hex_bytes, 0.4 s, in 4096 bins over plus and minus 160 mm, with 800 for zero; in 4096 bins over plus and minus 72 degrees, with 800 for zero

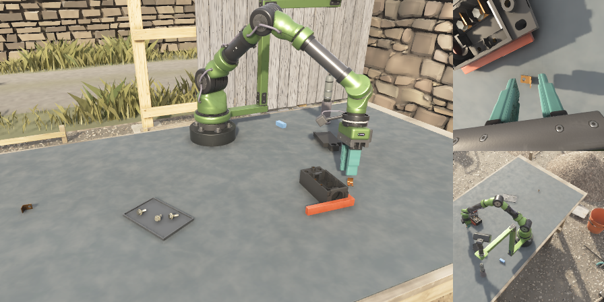R 333 449 832, -4 99 -16, -5 16 99, 31. Camera 493, 0 43 90, 100 1 0

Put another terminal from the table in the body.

80781B8A67227E4976AA7
